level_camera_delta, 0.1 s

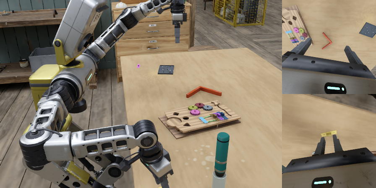R 40 644 695, 22 97 13, -51 0 86, 26. L 161 379 1411, 1 100 0, 8 0 100, 110. Base. Camera 691, -2 43 90, 100 4 0

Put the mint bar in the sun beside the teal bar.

R501505501 B500500500
